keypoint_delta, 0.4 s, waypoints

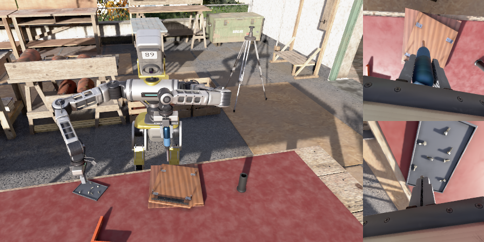R -497 964 952, 0 100 0, 14 0 -99, 2. L -68 717 1010, 1 100 1, 100 -1 2, 32. Base. Camera 1005, 0 53 85, 100 0 0

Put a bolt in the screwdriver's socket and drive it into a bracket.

R521481500567491497565490506 L500499500490500500510500501 B500500500
